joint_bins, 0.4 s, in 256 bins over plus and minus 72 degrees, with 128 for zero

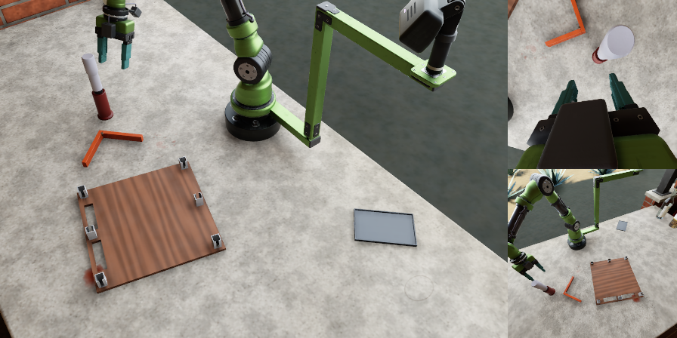R joints 58 15 -1 105 6 69 -126, 271 -307 170, 33 12 -94, 56 -83 9, 62. Camera 659 857 970, -41 -54 -74, -79 61 0

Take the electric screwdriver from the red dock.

122 142 114 113 147 150 112 167
